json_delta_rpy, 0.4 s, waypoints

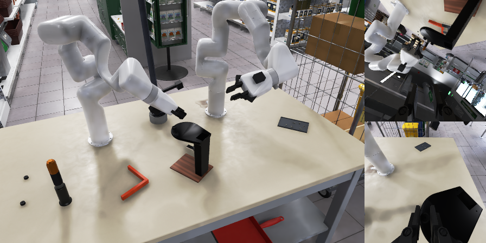R 366 -5 257, 0 72 -69, 100 0 1, 18. L 446 201 343, 0 -98 -20, 85 10 -51, 28. Camera 1282 -328 856, -78 29 -55, 36 93 -3

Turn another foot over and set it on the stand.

{"right": {"position": {"x": -2.1, "y": -0.2, "z": -12.1}, "rotation": {"roll": -1.1, "pitch": 0.2, "yaw": 0.0}, "grip": 0.14}, "left": {"position": {"x": 0.6, "y": 59.8, "z": -3.4}, "rotation": {"roll": 16.3, "pitch": -21.6, "yaw": -11.3}}}
